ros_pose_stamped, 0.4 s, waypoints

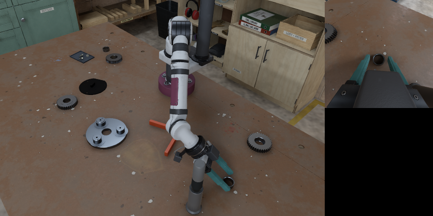R 244 494 26, -35 60 -72, 86 50 0, 54. Camera 737 746 758, -50 -57 -65, -75 66 0
pose: {position: {x: 0.2442, y: 0.4940, z: 0.0264}, orientation: {x: -0.462, y: -0.803, z: -0.187, w: 0.327}}
gripper: {position: 0.0540}

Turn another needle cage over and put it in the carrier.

pose: {position: {x: 0.2437, y: 0.4945, z: 0.0174}, orientation: {x: -0.461, y: -0.801, z: -0.190, w: 0.333}}
gripper: {position: 0.0140}
